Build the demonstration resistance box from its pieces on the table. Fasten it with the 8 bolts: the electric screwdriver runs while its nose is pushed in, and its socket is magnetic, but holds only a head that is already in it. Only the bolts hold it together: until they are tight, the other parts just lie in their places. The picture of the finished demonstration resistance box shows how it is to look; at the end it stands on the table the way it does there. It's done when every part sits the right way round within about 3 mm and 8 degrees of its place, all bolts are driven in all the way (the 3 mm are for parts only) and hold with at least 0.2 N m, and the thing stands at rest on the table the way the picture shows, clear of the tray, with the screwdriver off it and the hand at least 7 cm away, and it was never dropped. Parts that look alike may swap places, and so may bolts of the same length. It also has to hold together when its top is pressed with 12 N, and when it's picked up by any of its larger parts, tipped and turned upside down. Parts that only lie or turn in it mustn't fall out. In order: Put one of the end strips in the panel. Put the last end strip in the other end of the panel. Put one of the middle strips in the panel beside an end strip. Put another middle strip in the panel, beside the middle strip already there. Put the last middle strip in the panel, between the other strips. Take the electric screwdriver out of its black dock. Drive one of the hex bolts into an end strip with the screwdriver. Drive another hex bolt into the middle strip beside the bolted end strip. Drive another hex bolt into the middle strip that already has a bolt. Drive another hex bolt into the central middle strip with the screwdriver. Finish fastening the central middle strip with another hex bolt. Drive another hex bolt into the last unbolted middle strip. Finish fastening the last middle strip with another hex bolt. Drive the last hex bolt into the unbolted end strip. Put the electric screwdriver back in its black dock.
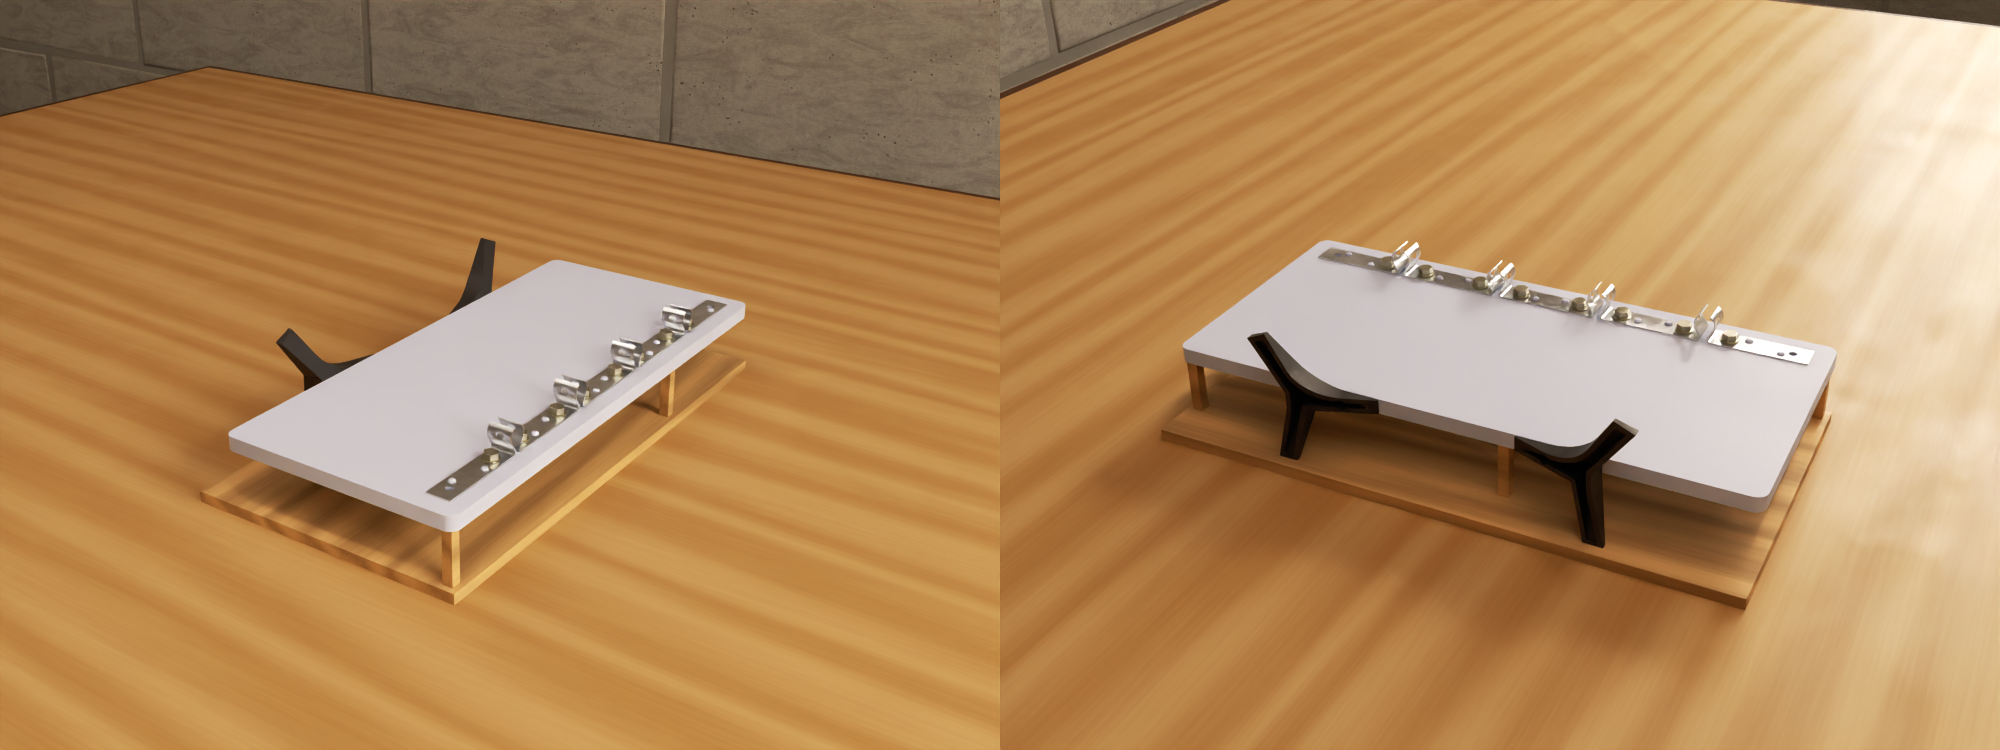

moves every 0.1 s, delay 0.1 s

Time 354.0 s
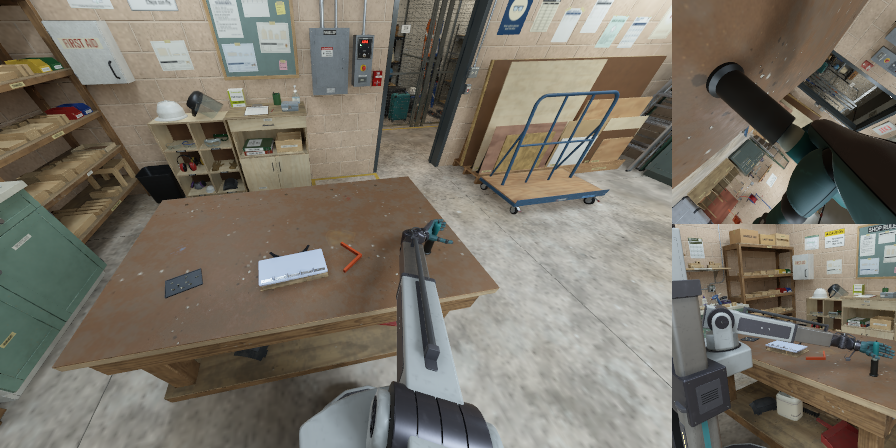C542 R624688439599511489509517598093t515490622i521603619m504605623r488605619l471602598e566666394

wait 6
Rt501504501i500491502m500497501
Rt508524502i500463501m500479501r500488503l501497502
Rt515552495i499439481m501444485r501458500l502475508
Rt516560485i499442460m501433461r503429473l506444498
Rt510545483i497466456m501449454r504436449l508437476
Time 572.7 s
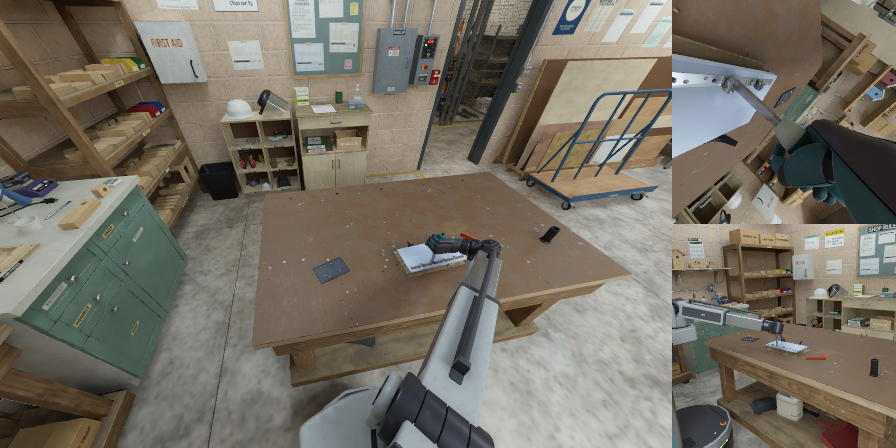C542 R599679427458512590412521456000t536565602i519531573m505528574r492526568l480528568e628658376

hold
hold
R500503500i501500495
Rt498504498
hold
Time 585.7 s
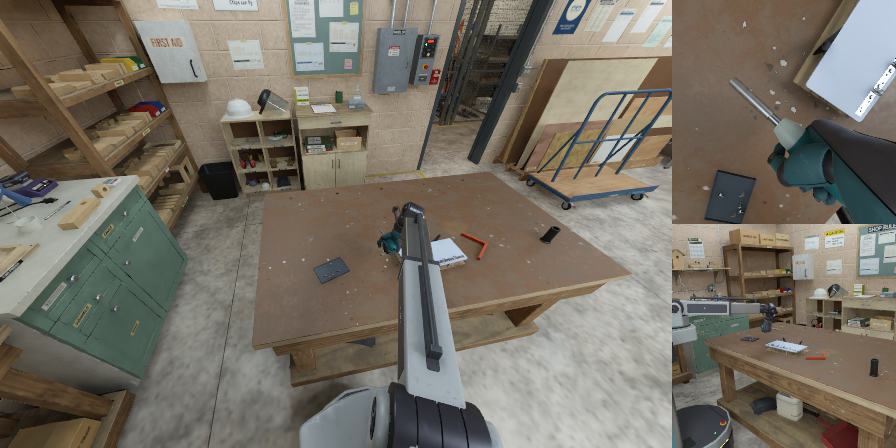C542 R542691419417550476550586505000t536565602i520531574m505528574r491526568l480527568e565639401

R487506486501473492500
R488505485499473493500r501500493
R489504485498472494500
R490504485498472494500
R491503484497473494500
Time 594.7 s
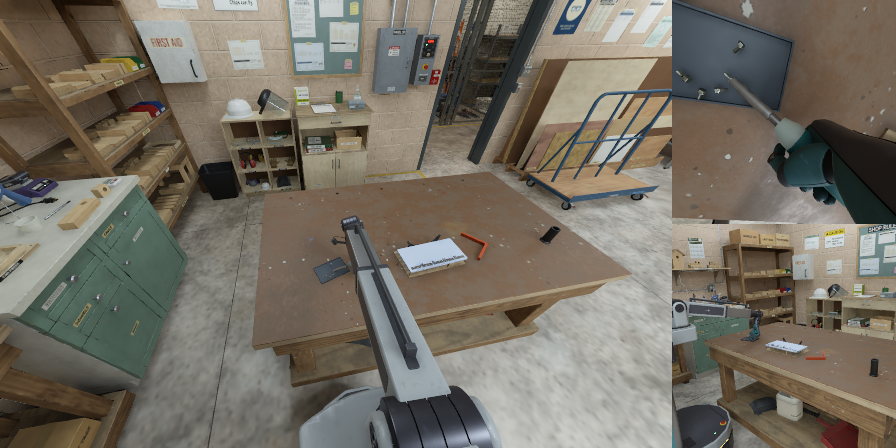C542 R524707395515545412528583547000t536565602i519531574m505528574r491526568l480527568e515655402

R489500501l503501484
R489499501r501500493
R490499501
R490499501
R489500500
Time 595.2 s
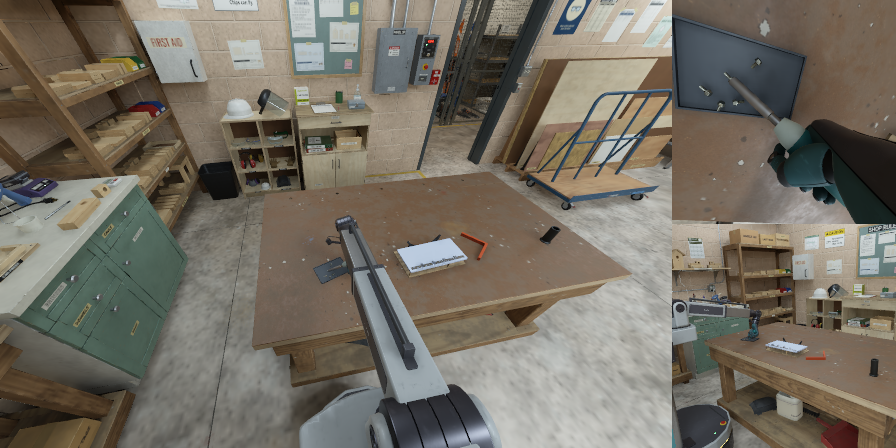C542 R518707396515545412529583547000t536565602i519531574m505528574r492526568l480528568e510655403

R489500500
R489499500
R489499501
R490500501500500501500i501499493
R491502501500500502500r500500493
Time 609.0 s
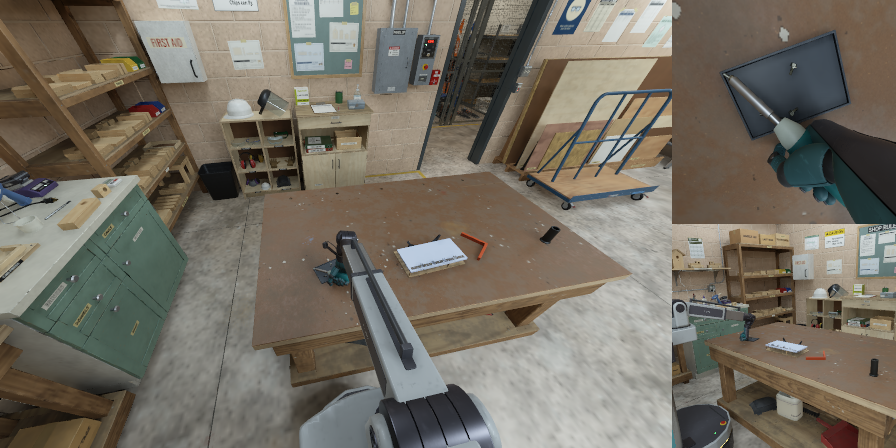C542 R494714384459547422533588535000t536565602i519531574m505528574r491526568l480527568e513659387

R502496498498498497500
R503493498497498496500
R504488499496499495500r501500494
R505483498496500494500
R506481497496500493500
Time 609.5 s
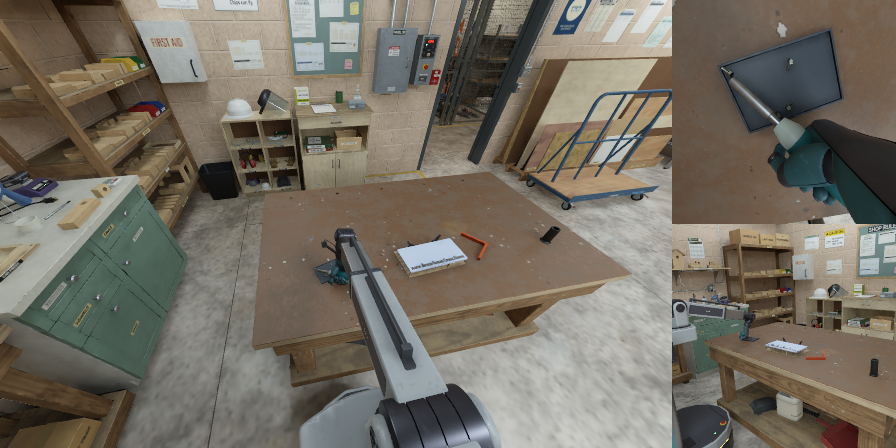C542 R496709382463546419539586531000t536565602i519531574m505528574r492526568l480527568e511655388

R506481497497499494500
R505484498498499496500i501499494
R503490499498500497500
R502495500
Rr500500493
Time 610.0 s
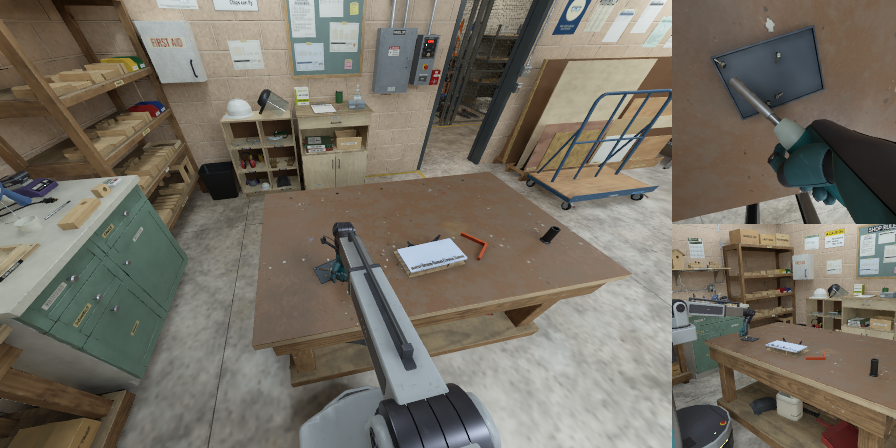C542 R498702381467545417546585528000t536565602i519531574m505528574r492526568l480527568e510650389

hold
Rl502500485
hold
hold
hold
Ri502499494
Rl503501485
hold
hold
Ri501499494
hold
hold
Rt499503498
Rr499501493
hold
hold
hold
Rr500500493
hold
Rl502500485
Ri500499494
hold
hold
hold
Rt498503499
hold
Rr501500493
hold
Ri501499494
Rl502500484
hold
hold
Rr500500493l503500484
hold
Rt498503498
hold
hold
hold
hold
Rr499500493
Rt498502499
hold
hold
hold
Rr500500493
hold
hold
hold
hold
Rr501500493
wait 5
Ri502499494l502500485
hold
hold
Rr500499493
Ri501499494
hold
hold
Rl503501484
Rr499500493
hold
R500500503500499500500
R500501505500497499500
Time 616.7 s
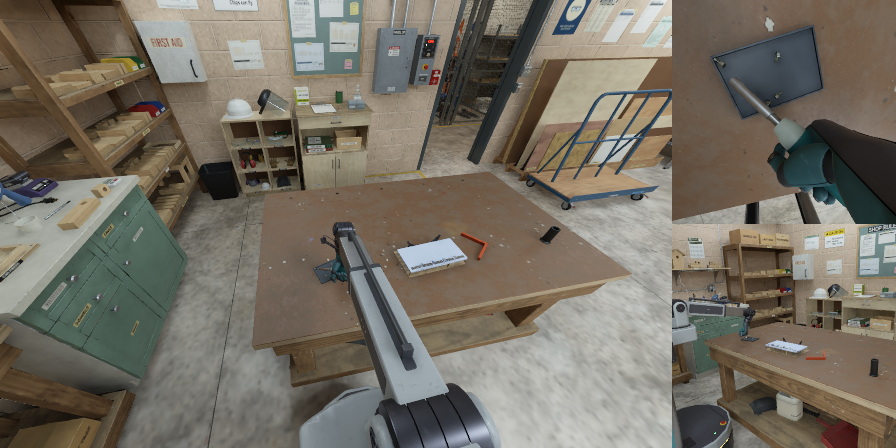C542 R498702381467545417545585528000t536565602i519531574m505528574r491526568l480528568e510650389

R501503508500496498500i500499493
R501504509499496497500
R501504507499496498500
R500503504r500501494
R500502502501499499500l502500485
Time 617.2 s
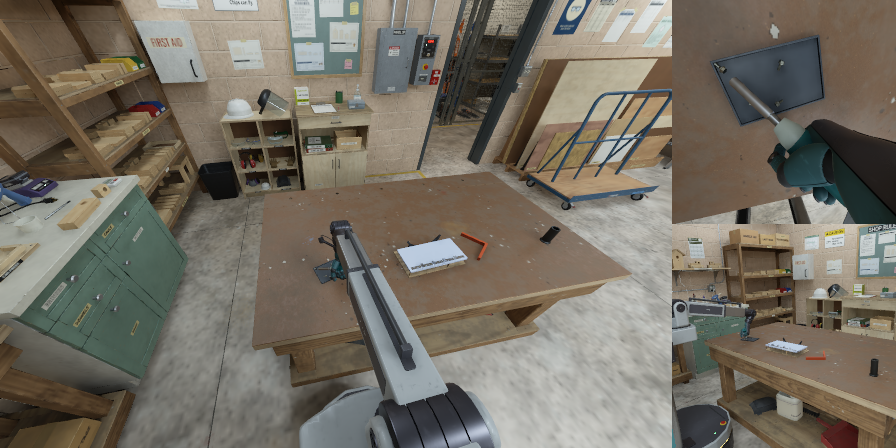C542 R498704384474544414546584529000t536565602i519532573m505528574r491526568l480528568e507653394

hold
R501499501r501500493
R501499501
hold
hold
Ri501499494
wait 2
Rr500500493
hold
Rl503501484
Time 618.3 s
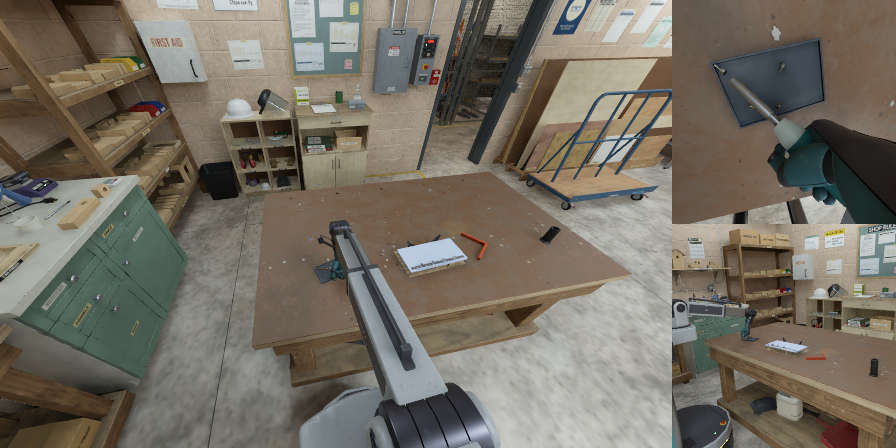C542 R498705385475545414547583530000t536565602i519532573m505528574r492526568l480528568e506653394

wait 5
Rr499500493
Ri502498494
hold
Rl502500485
hold
hold
Rt498503499i501499493r500500493
hold
hold
Rr501500493
hold
hold
hold
Ri500499493
hold
hold
hold
hold
Rt498503498r500500493
hold
Rl503501484
hold
hold
Ri501499494
hold
Rr499500493
Rl502500484
hold
hold
hold
hold
Rr500501493
Ri502499494
hold
Rr501500493
hold
hold
hold
Ri501499493
hold
hold
Rr500500493
hold
Rl503501484
hold
Ri500499493
R501501500501500502500
R500504501502500503500
R500508501503500505500
R500510501503500506500
R500512501504500507500r499500493
R500512502505500508500
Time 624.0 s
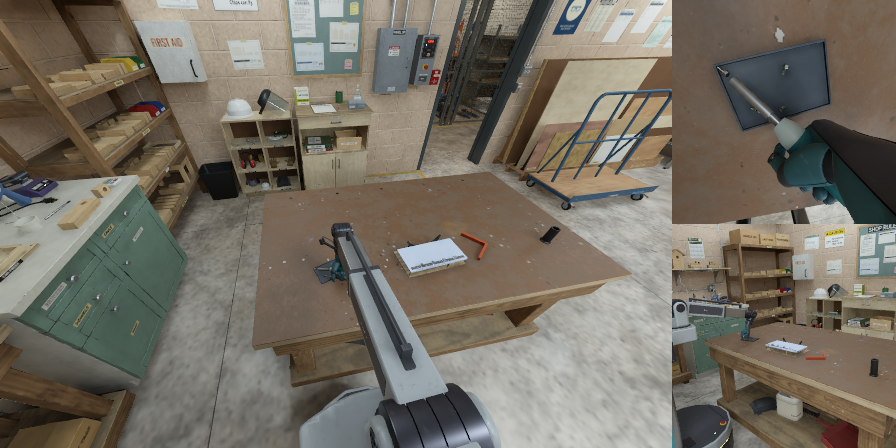C542 R498709385471546416538586533000t536565602i519532573m505528574r492526568l480528568e510656392

R500511502505500508500i501498494l502500485
R500510501504500506500
R499507501503500504500
R498503502r500500493
R498501502501500501500
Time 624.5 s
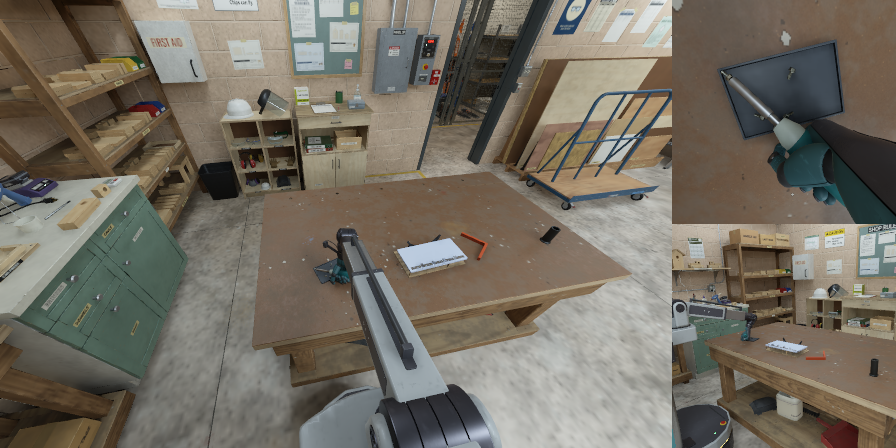C542 R497714386466547418529588538000t536565602i519531574m505528574r491526568l480527568e513659391

hold
R499500501r501500493
R498500501
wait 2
R499499501
hold
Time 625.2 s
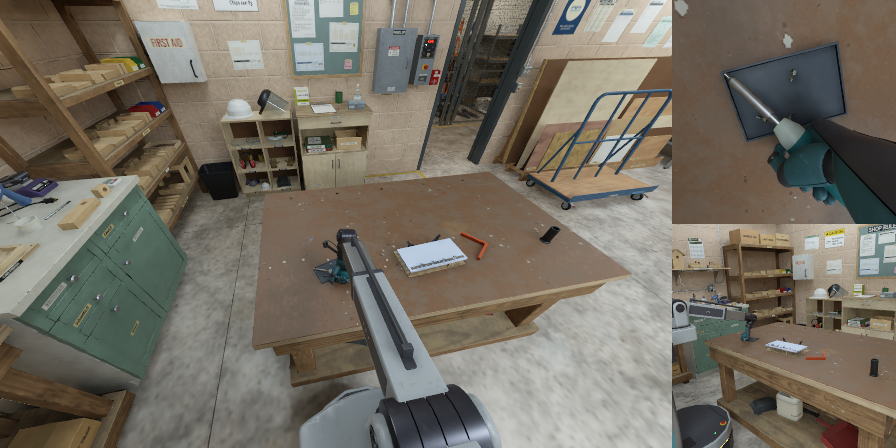C542 R496714386465547419529588538000t536565602i519531574m505528574r492526568l480527568e513659390

hold
Ri502499493
hold
hold
hold
Ri501499493
hold
hold
hold
Rr500500493
hold
hold
hold
hold
hold
Rl503501484
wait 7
Ri500500493
hold
hold
hold
hold
hold
Ri501499494l502500485
hold
hold
hold
hold
Ri502498494
hold
hold
R500500501500499499500
R500499500
R502496500499499498500i501499493
R503493499498499496500t499503498l503501484
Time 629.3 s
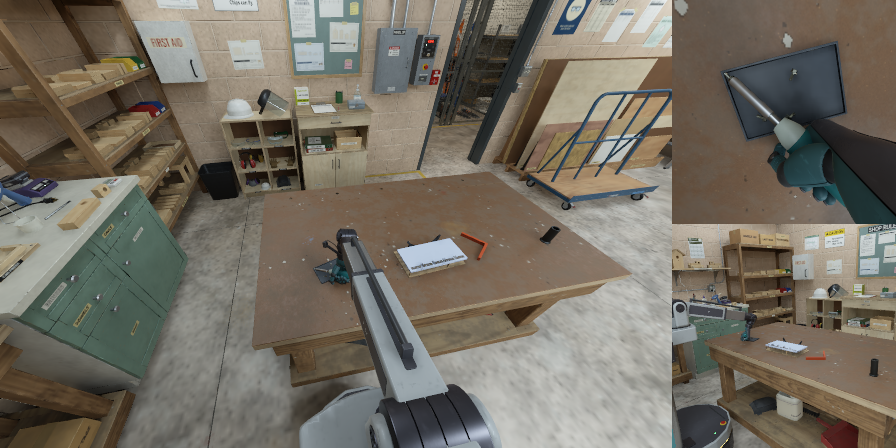C542 R496713385466547419530587538000t536565602i519531574m505528574r492526568l480527568e513659390

R505488499497499494500
R505484498497500494500
R506482498497500494500
R506481497497500494500
R505484498498499495500t498503499
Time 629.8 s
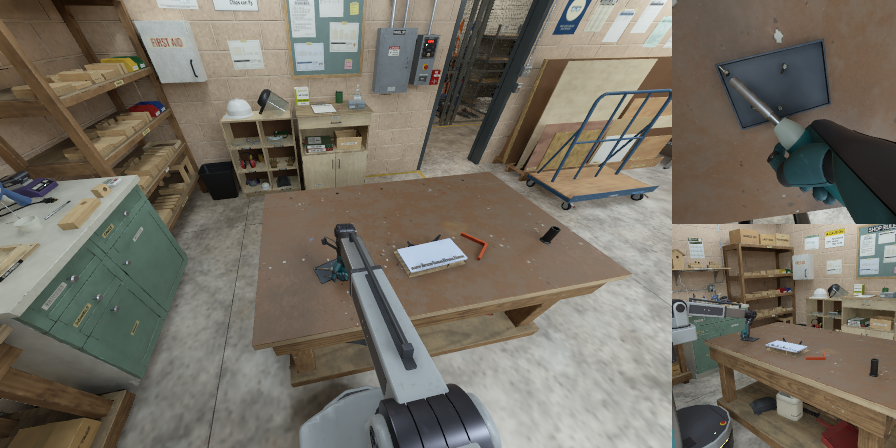C542 R500704384472546416540585533000t537566601i519531573m505528574r492526568l480528568e511652391

R504490499499499497500
R502495500499500499500
Ri500499493l502500484
hold
R501499501
hold
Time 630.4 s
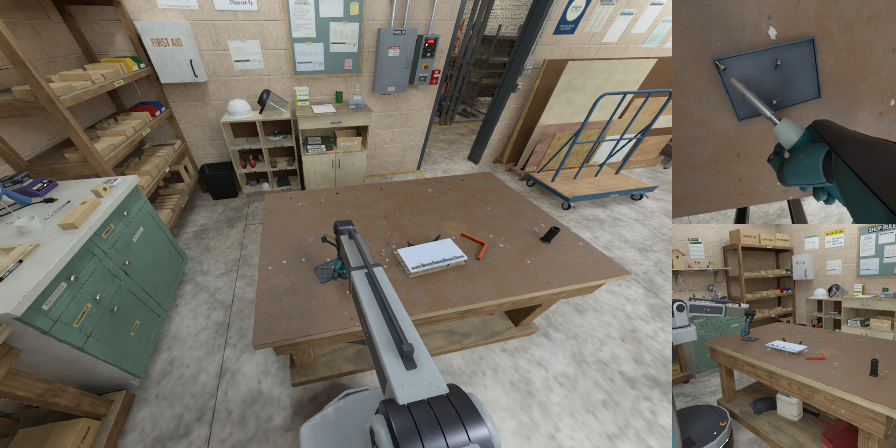C542 R500703383473545415542585532000t536565602i519532573m505528574r492526568l480527568e511650391

hold
hold
hold
hold
hold
hold
Rt498503499i501498494
hold
hold
hold
hold
Rl503501484
hold
hold
Rt497503498
hold
Rr499500493
Rt498503498i501499493
hold
hold
Rr500500493
hold
Rl502500485
hold
hold
Rr501500493
hold
hold
hold
hold
hold
hold
hold
Rt499502499
Rr500500493
hold
Rl503500484
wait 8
Rr499500493
hold
hold
hold
Rr500500493
hold
hold
hold
hold
Rt498502499
Rr501500493
hold
hold
Ri502499494
hold
R498500500500501499500l502500485
R495501500500503498500t498503499i501499494
R493502499499504497500
R493503499499504497500r500500493
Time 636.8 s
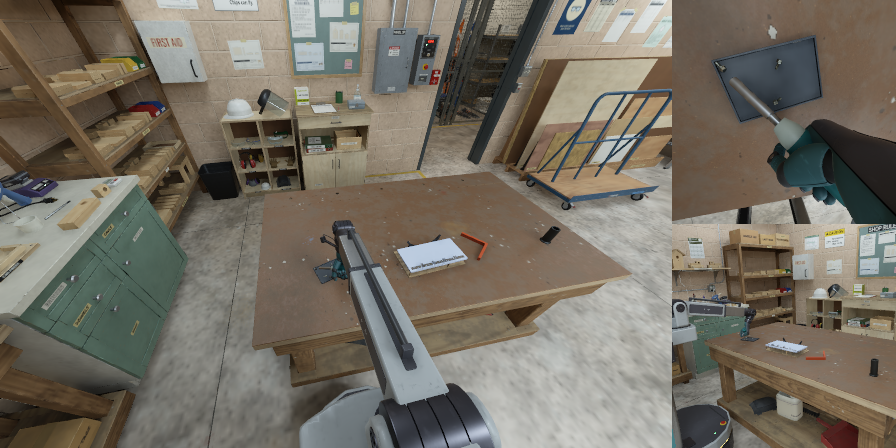C542 R498703383471545416545584529000t536565602i519531574m505528574r492526568l480527568e509651392

R494503500499504498500
R496503500
R499502500500501499500l503501485
hold
hold
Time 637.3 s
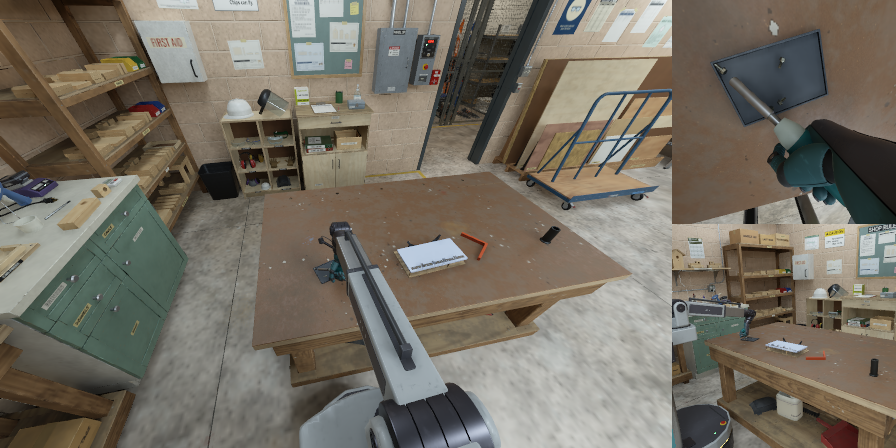C542 R496705383469544416548584526000t536565602i519532574m505528574r491526568l480528568e507652392

Ri500499494
Rr499500493
hold
hold
Rl502500485
Rt498503498
Rr500500493
hold
hold
hold
Rr501500493
Ri501499493
hold
hold
hold
hold
hold
hold
Rr500500493
hold
Ri502499494l503501484
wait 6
Ri501499493
Rr499500493
Rl502500485
hold
hold
Rr500500493
Ri500499493
hold
hold
Rt498502499
hold
Rr501500493
hold
hold
hold
Ri501498494
hold
hold
Rt498503499
Rr500500493
hold
hold
hold
hold
hold
Ri502499493
hold
hold
hold
Rt498504498
hold
Ri501499493r499500493
R500501501501500501500
R500502501501500502500l503501484
R500505500502501503500
R499508500504501505500r500500493
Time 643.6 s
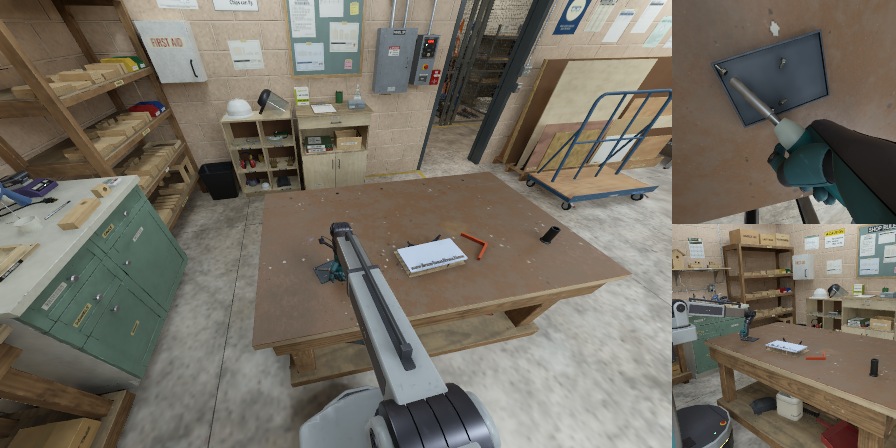C542 R496706383466545417545585527000t536565602i519531574m505528574r491526568l480528568e508653391

R498511500505501506500
R498512500505501507500
R498512501505501507500
R499511501505501507500
R499509501504501506500
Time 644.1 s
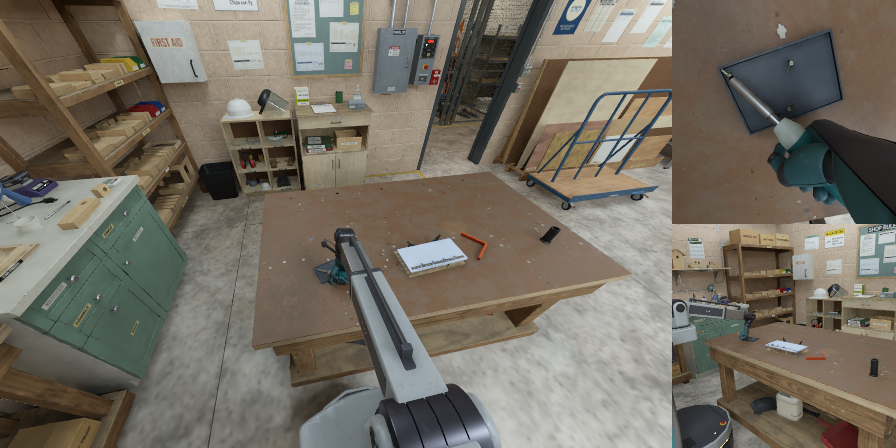C542 R494713383459546421534588534000t536565602i519531573m505528574r491526568l480528568e512658388

R499505502503500503500r501500493
R499502502502500501500i500499493
R499501502l502500485
R498500502500499500500t499503498
hold
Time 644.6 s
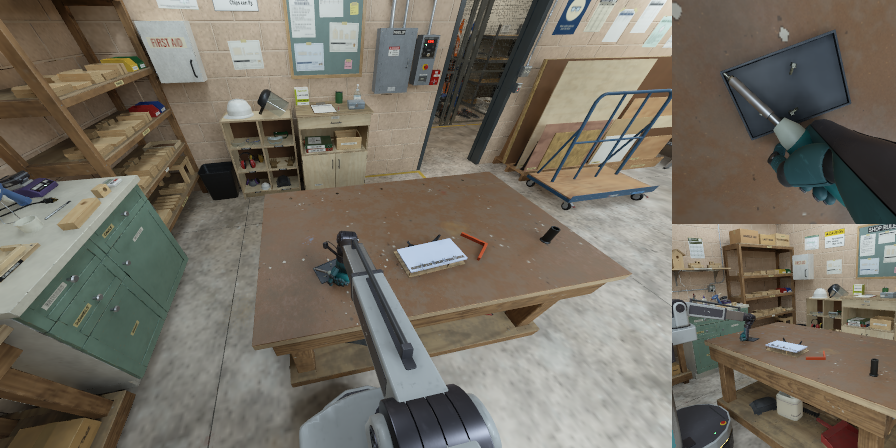C542 R494714384458547422532588536000t536565602i519531573m505528574r492526568l480527568e513659387

R498500501i501499494
Rr500500493
R499500501t498503498
hold
hold
hold
hold
hold
Rt498502499
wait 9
Ri502499494
hold
Rt498502499
Ri501499494l503501484
hold
hold
hold
hold
Rr499500493
hold
hold
Rr500500493
hold
hold
hold
hold
Rr501500493
Rl502500485
hold
Ri500499494
hold
hold
hold
hold
Rr500500493
R498501501
hold
R497501501t499502499i501498494l503501484
R496501501
R496501501
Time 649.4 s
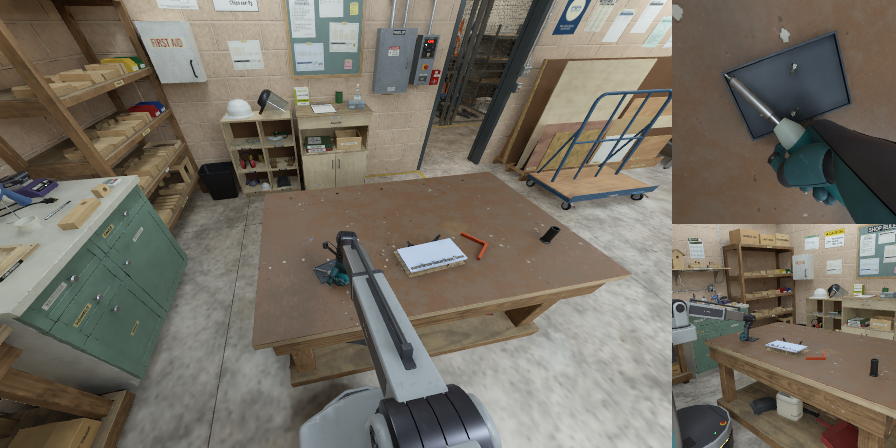C542 R493714384458547423532588536000t536565601i519531573m505528574r492526568l480527568e513659387

R496501501
R496501502
hold
Ri502499494
Rt498503499
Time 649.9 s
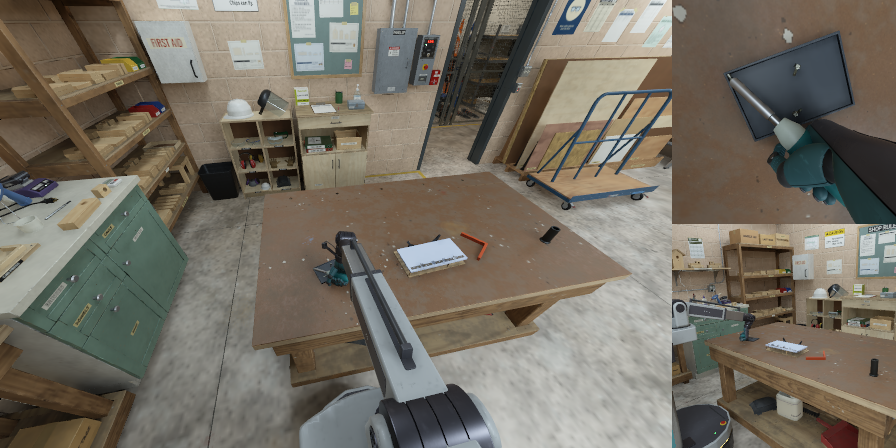C542 R492715384458547423532588536000t536565602i519531574m505528574r492526568l480527568e512659387

hold
hold
R500500501i501499494
R501500501
R501499500
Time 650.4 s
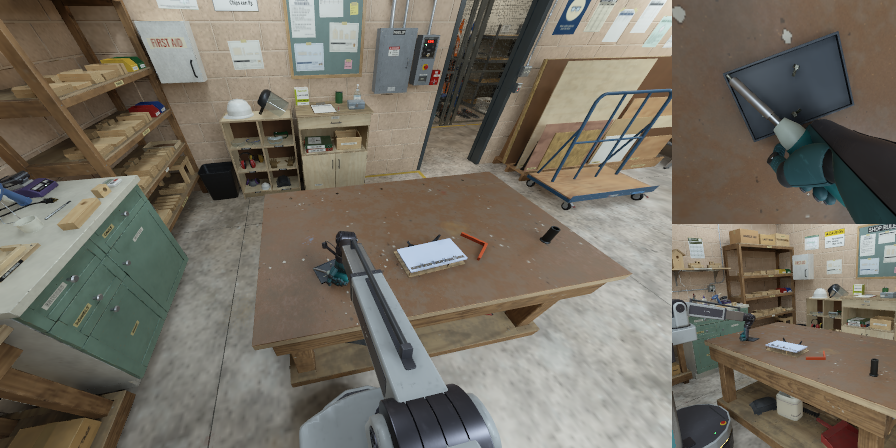C542 R493715384458547423532588536000t536565602i519531574m505528574r492526568l480528568e513659387

R501499500t498504498
R501499500
R501499499i501500494
hold
hold
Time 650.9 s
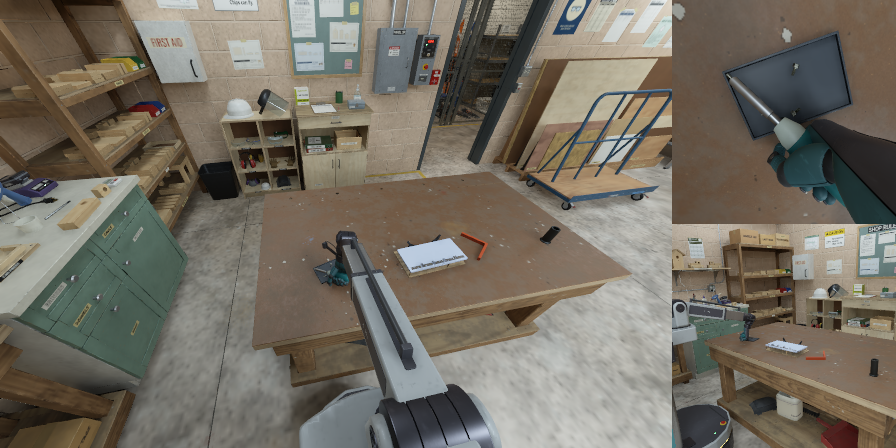C542 R493714383459547422532588535000t536566602i519532573m505528574r492526568l480527568e513659387

hold
Rl502500485
hold
Ri500499494
hold
hold
hold
hold
Rt498503498l502500484
hold
Ri501498494
hold
hold
Rt498502499l503500484
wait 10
Rr499500493
hold
hold
hold
Rr500500493
hold
hold
Rt499502499i502499494
hold
R501499500r501500493
R502496499500500499500i501499494
R504491498498500497500
R505486498497500495500
R506480498496499493500
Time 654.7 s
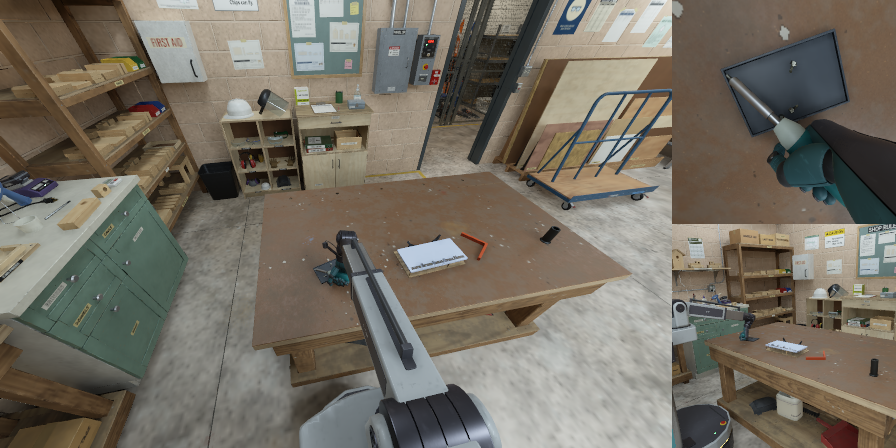C542 R494712383460546421535588534000t537565602i519531574m505528574r492526568l480527568e513656387

R506478497496499493500
R505481498497500494500t498503499
R504487499498500496500r500500493
R503494499i500499494
R501498500
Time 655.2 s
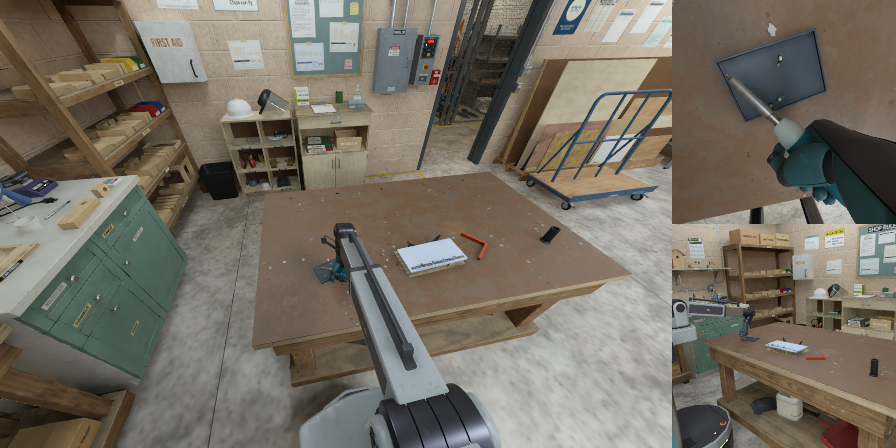C542 R497703381464546419544585529000t537565602i519531574m505528574r492526568l480527568e511650388

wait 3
Rr499500493
Rl502501485
Rt498503498
hold
hold
